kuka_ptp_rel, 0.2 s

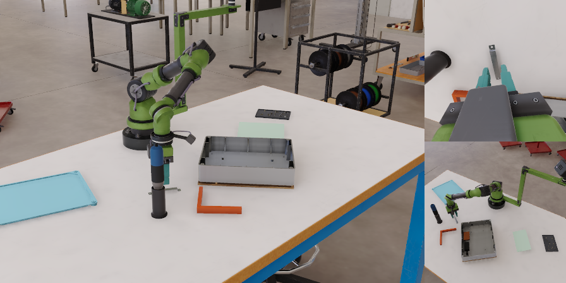R joints -18 56 -70 104 37 77 25, 364 -211 49, 0 0 -100, -87 50 0, 26. Camera 1523 -1155 803, -65 65 -39, 71 71 0

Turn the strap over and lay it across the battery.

PTP_REL {A1 0.20, A2 0.79, A3 0.83, A4 0.44, A5 1.46, A6 -1.11, A7 -0.14}
